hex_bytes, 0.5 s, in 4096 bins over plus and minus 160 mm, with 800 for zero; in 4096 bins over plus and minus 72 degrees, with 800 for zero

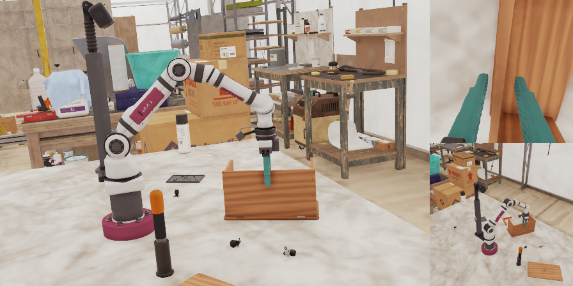R 133 476 1476, 0 100 -1, 17 1 99, 33. Camera 608, -2 22 97, 100 8 0

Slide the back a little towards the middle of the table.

8047F784B800800800FFF
